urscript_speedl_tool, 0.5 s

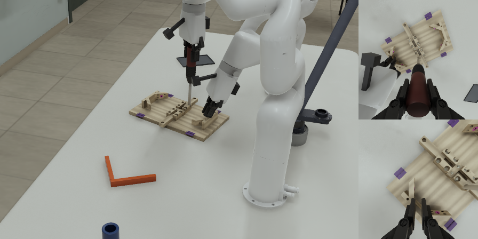R 135 822 1457, -37 93 -9, -22 0 98, 12. L 68 659 1555, 1 100 -1, -50 1 87, 34. Camera 896, 2 51 86, 100 -4 0

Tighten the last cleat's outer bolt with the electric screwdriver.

speedl(in_tool([0.000, 0.000, 0.000, 0.00, 0.00, 0.00]), a=5) # right
rq_move(223) # right
speedl(in_tool([0.001, -0.003, 0.015, 0.00, 0.00, 0.00]), a=5) # left
rq_move(255) # left
